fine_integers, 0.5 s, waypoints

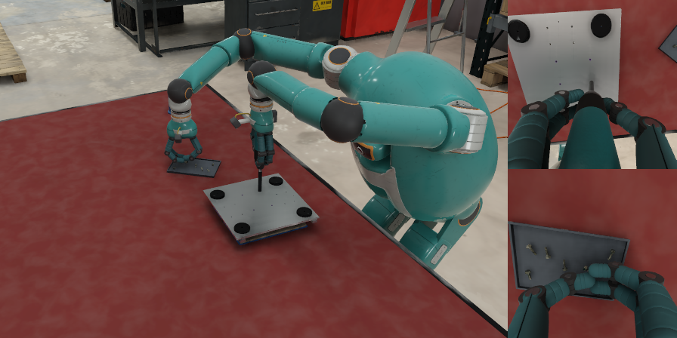R 536 -392 16, 0 1 -100, 88 -47 -1, 0, tips 0 -5 128, 12 4 130, -12 4 130. L 428 -109 150, -1 0 -100, -17 -99 0, 22, tips 0 20 145, 12 -19 146, -12 -20 146. Base. Camera 1090 1040 913, -42 -75 -52, -88 48 2
53635,-39213,1637,-26803,-16153,-55,0,0,-543,12844,1152,403,12978,-1152,386,12972,42791,-10944,14952,31273,-2707,-108,2210,0,2006,14529,1151,-1875,14586,-1152,-1952,14596,0,0,0

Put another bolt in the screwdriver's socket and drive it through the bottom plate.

50541,-30048,8920,-24231,-11809,-3438,0,0,-183,12646,1151,102,12878,-1151,187,12873,42787,-9937,21546,31046,-4601,-124,761,0,-1198,12913,1151,497,13539,-1152,705,13398,8,-13,0
